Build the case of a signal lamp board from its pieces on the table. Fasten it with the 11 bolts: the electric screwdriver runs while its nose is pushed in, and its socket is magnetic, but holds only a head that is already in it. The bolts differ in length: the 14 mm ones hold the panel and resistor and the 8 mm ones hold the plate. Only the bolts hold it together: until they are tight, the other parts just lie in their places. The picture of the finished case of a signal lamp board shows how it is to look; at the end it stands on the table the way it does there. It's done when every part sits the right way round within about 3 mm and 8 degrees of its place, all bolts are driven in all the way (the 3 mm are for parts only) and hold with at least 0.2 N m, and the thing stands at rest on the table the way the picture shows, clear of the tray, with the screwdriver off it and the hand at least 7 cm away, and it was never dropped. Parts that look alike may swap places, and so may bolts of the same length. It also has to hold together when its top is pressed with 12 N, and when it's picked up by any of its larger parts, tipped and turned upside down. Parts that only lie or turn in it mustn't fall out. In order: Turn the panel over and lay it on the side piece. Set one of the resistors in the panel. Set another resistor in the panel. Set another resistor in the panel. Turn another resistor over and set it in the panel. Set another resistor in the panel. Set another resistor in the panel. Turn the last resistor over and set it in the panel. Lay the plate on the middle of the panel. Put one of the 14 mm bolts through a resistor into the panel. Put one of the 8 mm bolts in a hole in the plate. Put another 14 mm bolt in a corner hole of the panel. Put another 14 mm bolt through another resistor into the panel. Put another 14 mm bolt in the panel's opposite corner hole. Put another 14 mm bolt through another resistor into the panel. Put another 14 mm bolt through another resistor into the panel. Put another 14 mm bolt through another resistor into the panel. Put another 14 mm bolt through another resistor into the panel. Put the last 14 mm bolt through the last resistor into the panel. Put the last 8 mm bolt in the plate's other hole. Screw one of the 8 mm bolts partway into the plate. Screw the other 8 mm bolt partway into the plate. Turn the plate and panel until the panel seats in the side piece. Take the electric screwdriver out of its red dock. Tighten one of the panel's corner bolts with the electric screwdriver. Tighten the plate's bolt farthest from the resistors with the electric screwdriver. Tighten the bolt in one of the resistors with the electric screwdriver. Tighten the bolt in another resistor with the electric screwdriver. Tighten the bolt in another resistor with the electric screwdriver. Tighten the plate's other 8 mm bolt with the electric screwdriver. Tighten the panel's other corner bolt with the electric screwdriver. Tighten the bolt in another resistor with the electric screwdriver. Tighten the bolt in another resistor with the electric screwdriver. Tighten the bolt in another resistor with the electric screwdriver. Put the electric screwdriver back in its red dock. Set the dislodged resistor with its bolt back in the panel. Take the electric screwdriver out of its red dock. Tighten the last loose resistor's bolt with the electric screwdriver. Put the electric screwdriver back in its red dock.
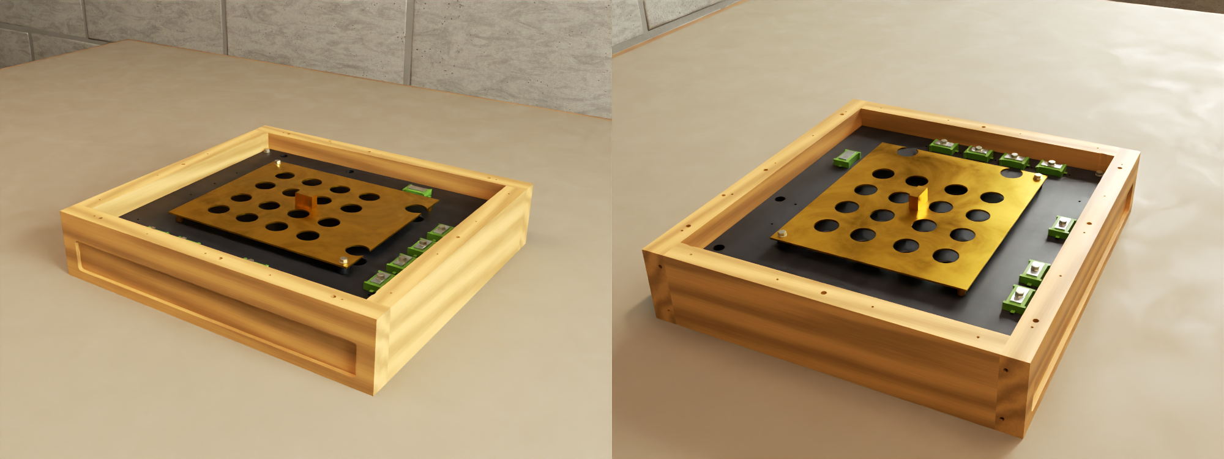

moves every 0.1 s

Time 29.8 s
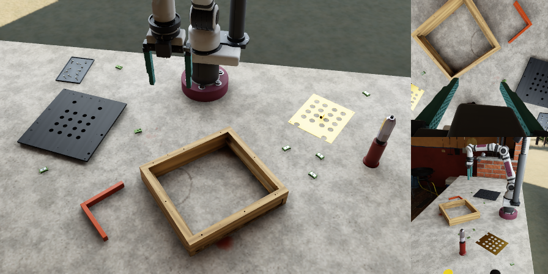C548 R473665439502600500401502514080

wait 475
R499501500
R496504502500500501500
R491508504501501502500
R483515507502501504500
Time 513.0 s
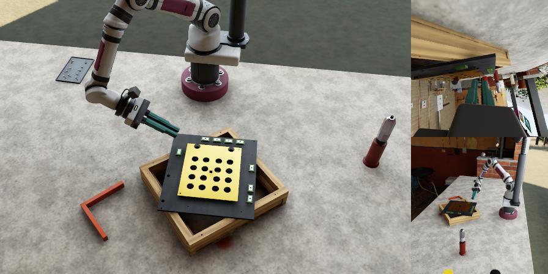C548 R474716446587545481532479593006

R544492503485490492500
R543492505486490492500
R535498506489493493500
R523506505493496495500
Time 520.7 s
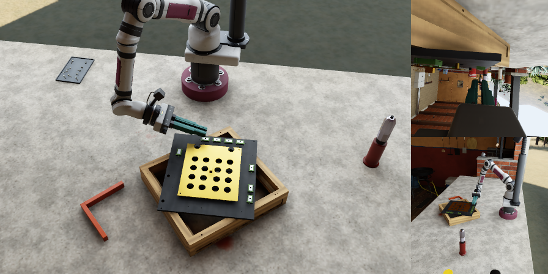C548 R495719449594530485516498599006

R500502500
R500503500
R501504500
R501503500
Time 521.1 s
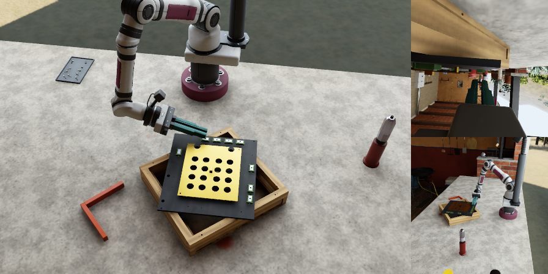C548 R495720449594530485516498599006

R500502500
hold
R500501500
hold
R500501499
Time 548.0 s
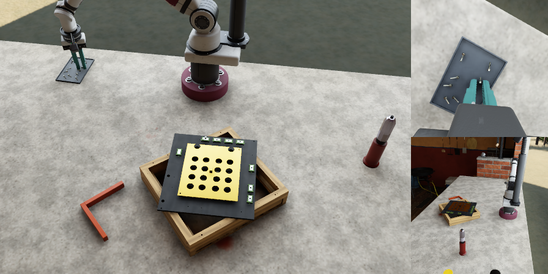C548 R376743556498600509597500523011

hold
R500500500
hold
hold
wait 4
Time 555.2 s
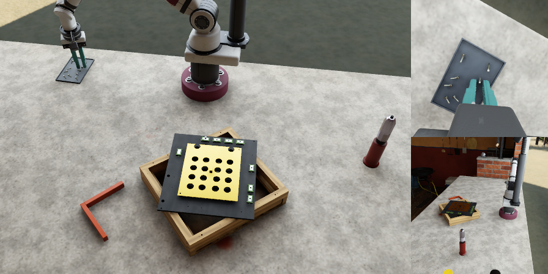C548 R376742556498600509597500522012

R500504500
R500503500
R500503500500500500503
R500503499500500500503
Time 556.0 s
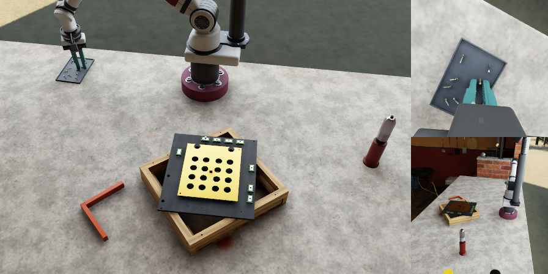C548 R375743556498600509598500522011

hold
hold
hold
R500500500500500500489
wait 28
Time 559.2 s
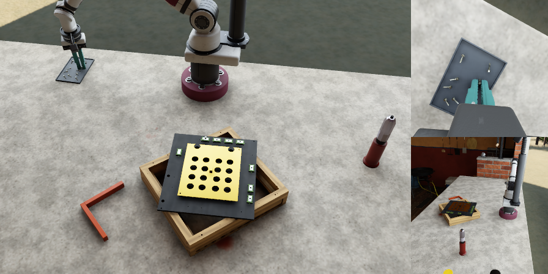C548 R375743556498600509598500522006

R500495499
R501486498
R499483490498499500500
R494486475496497500500
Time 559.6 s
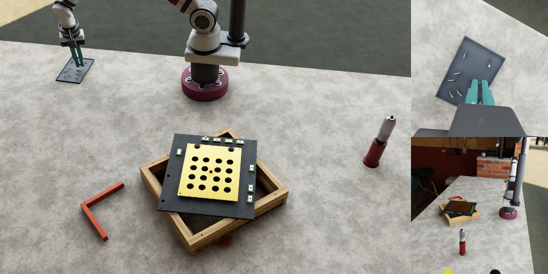C548 R375739555498600508597500522006

R491491461494495500500
R491494452493494499500
R493496448492494499500
R496496447491494499500
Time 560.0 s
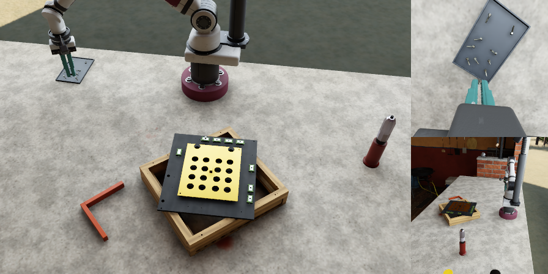C548 R372735533499600498595502531006

R499496447491494499500
R501494447491494498500
R503494447491494498500
R506495447490494498500
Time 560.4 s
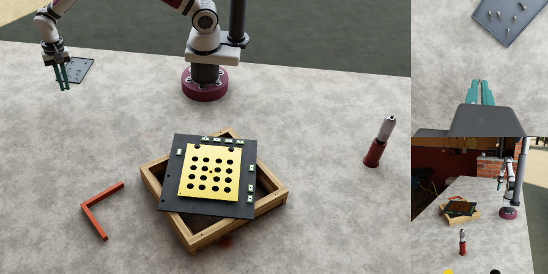C548 R373733511502599487592504539006

R508495446490493497500
R511495446490493496500
R514495447491494496500
R517495447490494496500
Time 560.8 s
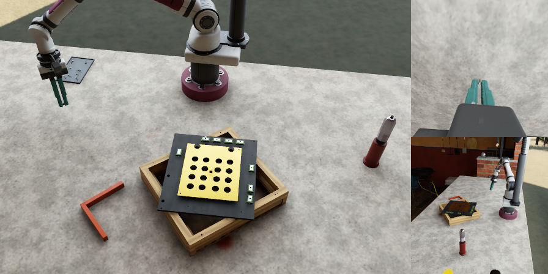C548 R377731491508597476589504546006

R519494448490493496500
R520494449490493496500
R521494451490493495500
R523495452491493494500
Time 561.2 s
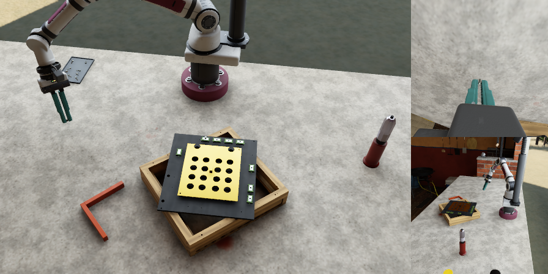C548 R387728467518592464583505555006

R526495453491493494500
R529494454490493494500
R532494454490493494500
R533494453491493493500
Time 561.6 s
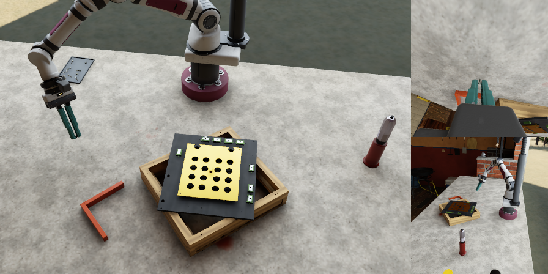C548 R398726450528586456578506562006

R535495455491493492500
R536495459491493492500
R538494462492493492500
R539493463492493492500
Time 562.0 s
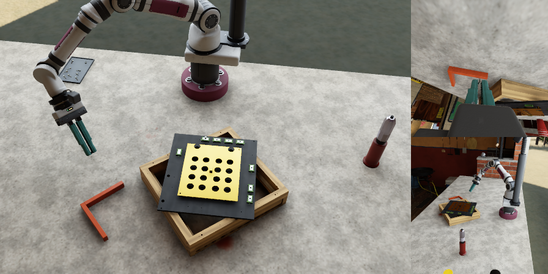C548 R416723430543575451571505570006

R542493464492493491500
R544494467492493491500
R546494470492493491500
R547494471493493490500
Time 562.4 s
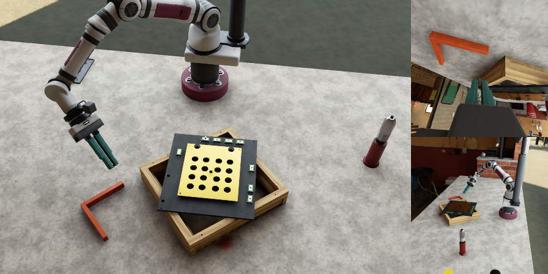C548 R435720417557564449564505577006

R548494473494493490500
R551494475494493490500
R552493478494494489500
R552493479494494489500
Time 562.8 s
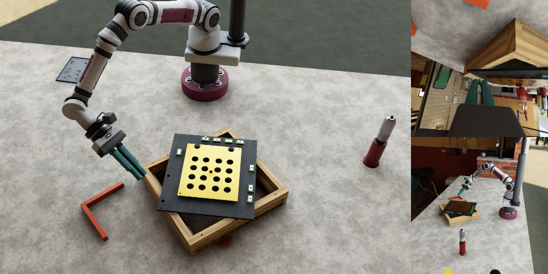C548 R453718408569552450557503582006

R552494481495494489500
R553494483496493489500
R545498488496495491500
R531507493497497494500
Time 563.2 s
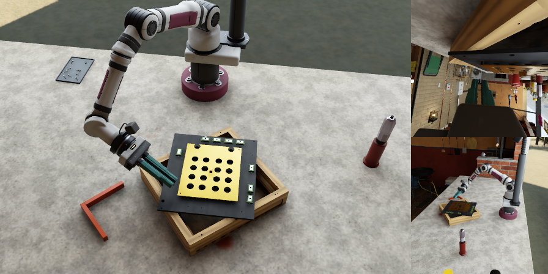C548 R476716401580538454550500587006

R517513497499498496500
R507513499
R501510500
R500505500
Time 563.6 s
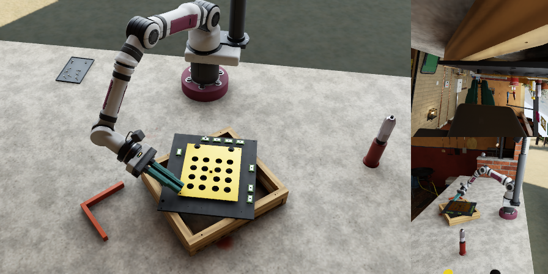C548 R479721400582535455548499588006

hold
hold
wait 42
R499501500
R499502499
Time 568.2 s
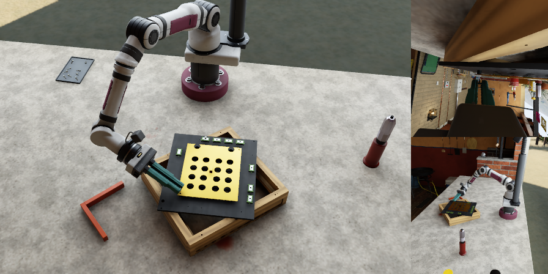C548 R479721400582536455548499587006

R499503498
R499503499
R499503500
R499503500
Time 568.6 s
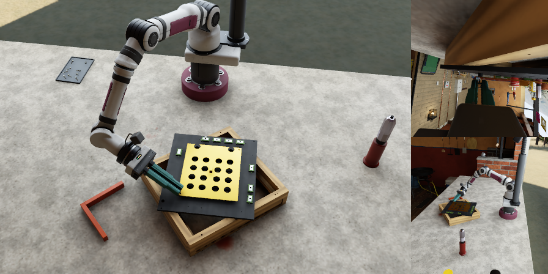C548 R478722400582536455548499587006

R500502500
hold
R501500500
hold
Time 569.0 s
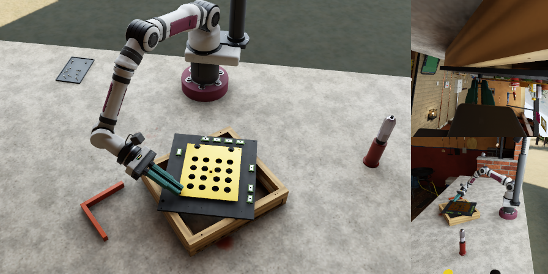C548 R479723400582536455549499587006

hold
R499500500
R499501500
hold
hold
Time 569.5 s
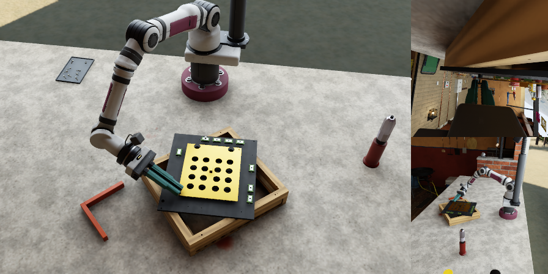C548 R478723400582535455548499587006

hold
R500502500
hold
R500500500500500500500
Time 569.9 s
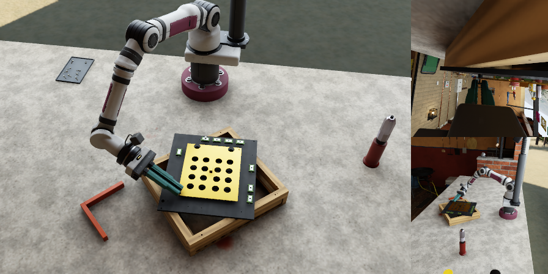C548 R478723400582535455548499587006

hold
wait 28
R500500501
R500499501
R501498500
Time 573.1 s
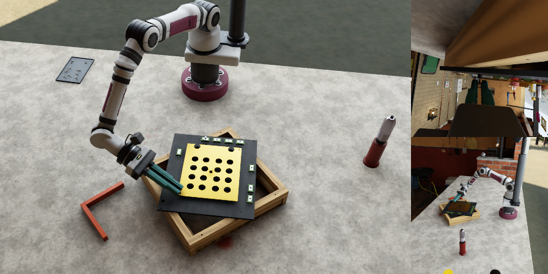C548 R478723400582535455549499587006

R501499500
R501501500
R500502500
hold
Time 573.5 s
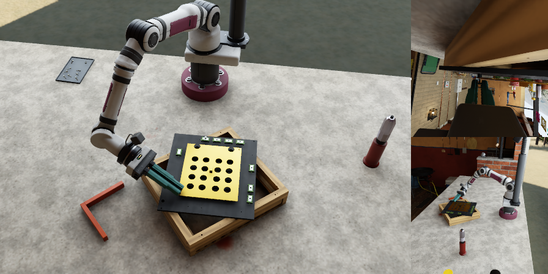C548 R479723400582535455548499587006

R500501500
R500501501
hold
R499501500
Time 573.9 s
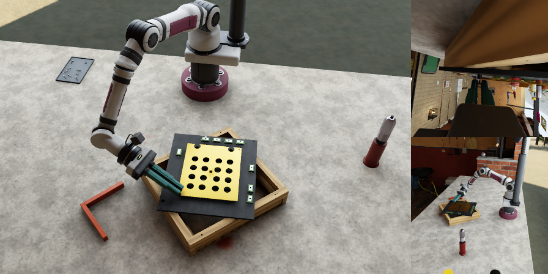C548 R479723400582535455549499587006

hold
hold
R500500500
R501500500
hold
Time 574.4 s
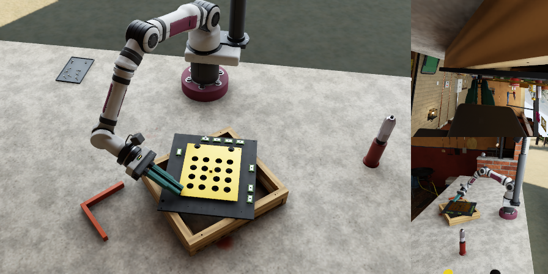C548 R479723400582535455549499587006

R500501500
R499501500
R499502500
R499503500
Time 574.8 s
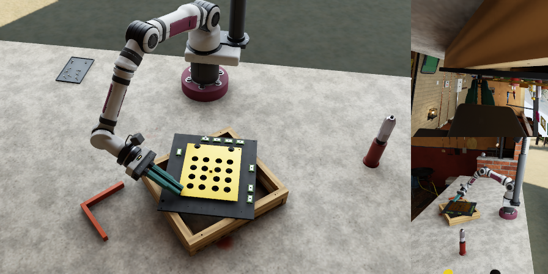C548 R479723400582535455548499588006

R500500500
hold
hold
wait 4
R500500500500500500515
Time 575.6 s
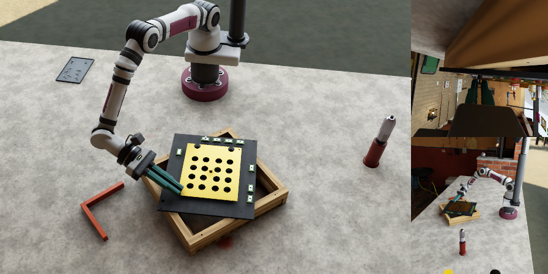C548 R479723400582535455548499587006

R500500500500500500507
hold
hold
hold
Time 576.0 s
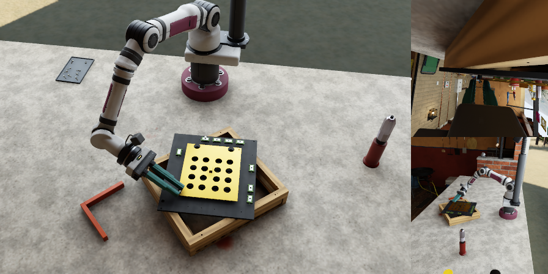C548 R479723400582535455548499587013

R500497500
R500493500
R500490500
R500491500
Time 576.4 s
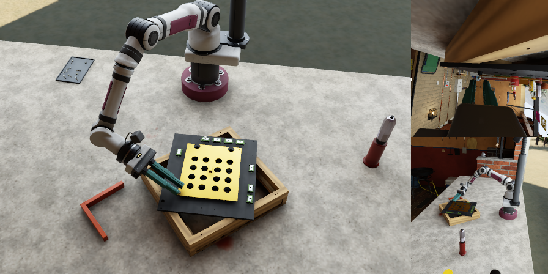C548 R479721400582535455549499587013

R500495500
R500498500
hold
hold
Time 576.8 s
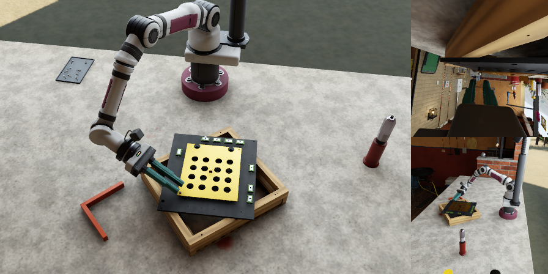C548 R479719400582535455548499587013

hold
hold
hold
hold
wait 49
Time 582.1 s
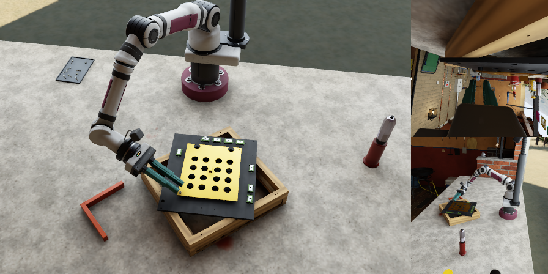C548 R479719400582535455548499587013

R500495500500500501500
R499486500
R489485502496499504500
R472491506489497511500
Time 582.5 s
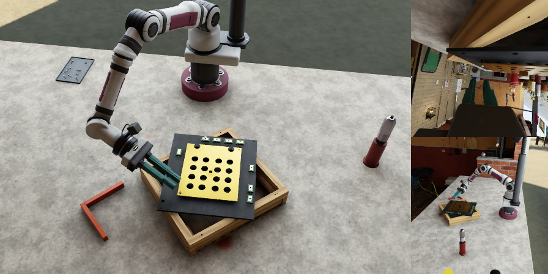C548 R475715400581537454548506588013

R459498511485496516500
R452502514483495519500
R449504517483494521500
R448505520484493522500
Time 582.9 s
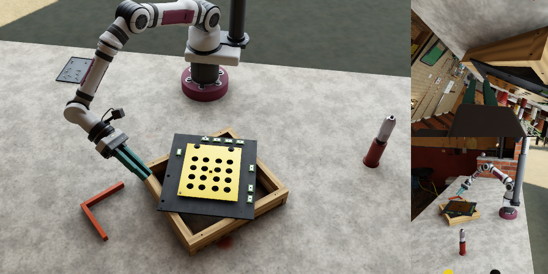C548 R455715407572547449534540585013

R448506522485492523500
R448507523486491523500
R450507525487491523500
R452507528488490522500
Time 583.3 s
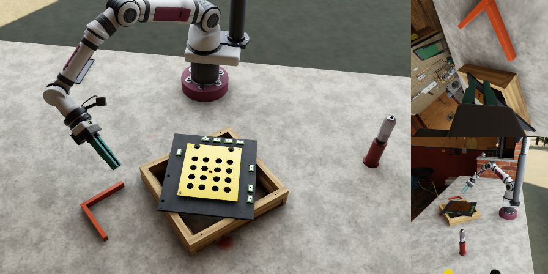C548 R433718417562558446507564576013

R454506531489489522500
R457507533491489522500
R458506534492489523500
R460506534493488522500
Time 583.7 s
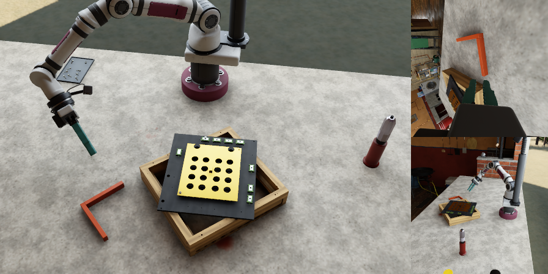C548 R414720431550568446473571565013

R461506536494487521504
R462506540495486521500
R465506542496485520500
R468507543497485520497
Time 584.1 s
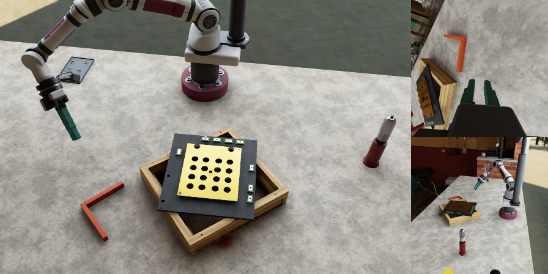C548 R401722445541575448445565552017

R470507544498485520500
R471506545499484519500
R473506546500483517500
R476507547501483516500
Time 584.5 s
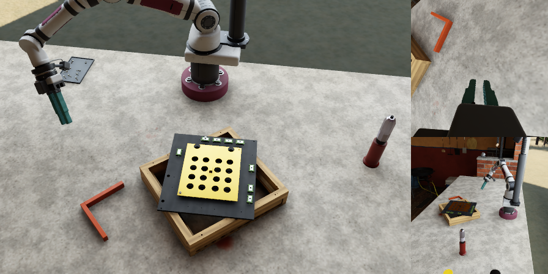C548 R387725466529584455417546531014

R478507548502483516500
R479505549502482515500
R481505550503481514500
R483506551504481513500
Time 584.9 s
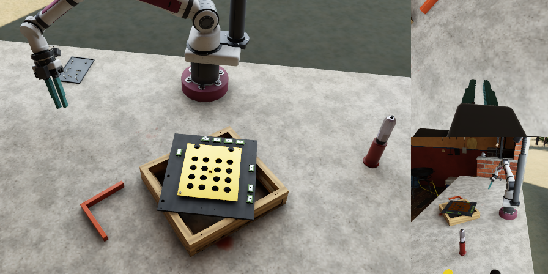C548 R378728487521590463404526508014

R485506551504481512500
R487505551504481511500
R489505552505480510500
R491505553505480509500
